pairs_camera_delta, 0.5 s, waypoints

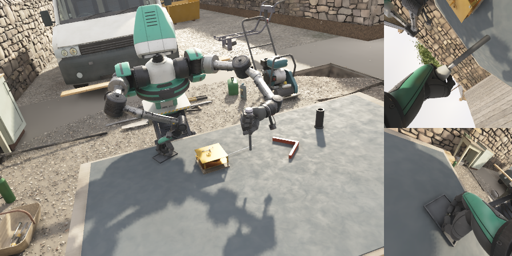R -142 150 1463, 5 93 37, -90 -12 42, 1, tips 18 35 106, 18 59 108, 7 43 74, -10 40 66, -21 39 59. L 224 12 1093, -25 51 -82, 95 -5 -32, 0, tips 35 -65 102, 20 -38 68, 5 -37 68, -9 -32 64, -22 -31 61. Base. Camera 1563, -14 -87 -47

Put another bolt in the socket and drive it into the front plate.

R: position x=+0 y=+0 z=+0 rotation rx=+0.1 ry=-0.1 rz=+0.1 grip=-1 thumb thumb_x=+0 thumb_y=+6 thumb_z=-2 index index_x=+1 index_y=-6 index_z=-2 middle middle_x=+0 middle_y=+0 middle_z=-5 ring ring_x=+0 ring_y=+0 ring_z=-6 little little_x=+1 little_y=+1 little_z=-5 | L: position x=+0 y=-1 z=+0 rotation rx=+0.3 ry=+0.0 rz=-0.1 thumb thumb_x=-1 thumb_y=-4 thumb_z=-2 index index_x=+1 index_y=-6 index_z=-12 middle middle_x=+0 middle_y=-7 middle_z=-11 ring ring_x=-2 ring_y=-10 ring_z=-9 little little_x=-1 little_y=-11 little_z=-13 | base forward=+0 left=+0 turn_left=+0.0
